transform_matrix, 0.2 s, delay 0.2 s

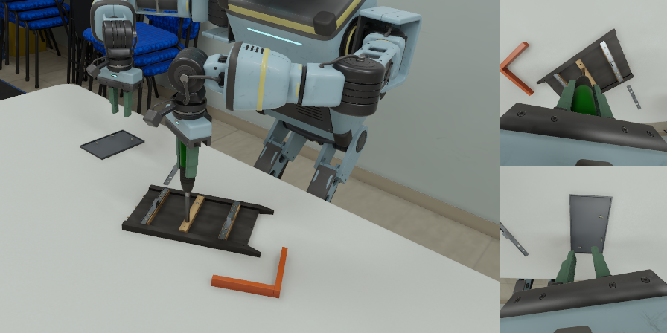R 423 -300 863, 0 0 -100, 27 -96 0, 30. L 581 103 920, 0 -1 -100, -33 -94 1, 31. Base. Camera 1243 747 1461, -70 -51 -50, -62 78 8
right matrix: 0.962 0.274 0.001 0.423 0.274 -0.962 0.001 -0.300 0.002 -0.001 -1.000 0.863; gripper: 0.030
left matrix: 0.944 -0.331 0.004 0.581 -0.331 -0.944 -0.011 0.103 0.007 0.009 -1.000 0.920; gripper: 0.031
base: 0.000 0.000 0.000

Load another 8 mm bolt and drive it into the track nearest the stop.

right matrix: 0.962 0.274 0.001 0.423 0.274 -0.962 0.001 -0.300 0.001 -0.001 -1.000 0.863; gripper: 0.029
left matrix: 0.943 -0.331 0.003 0.582 -0.331 -0.943 0.000 0.103 0.002 -0.001 -1.000 0.919; gripper: 0.000
